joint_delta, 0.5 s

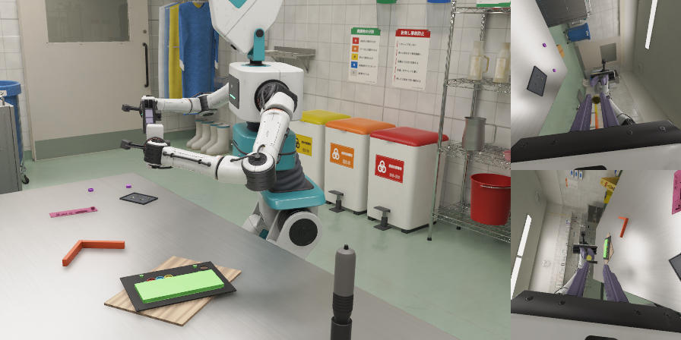R joints 42 58 -46 107 140 -54 17, 426 -74 1019, 0 98 -18, 0 -18 -98, 34. L joints 34 57 -40 106 146 -56 6, 419 80 1020, 0 -100 -6, -4 -6 100, 20. Torso joints 331. Base. Camera 458 1838 1400, -20 -94 -27, -98 20 1

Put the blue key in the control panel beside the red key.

R677499391431253335664500 L498626551466422359373494 B500500500
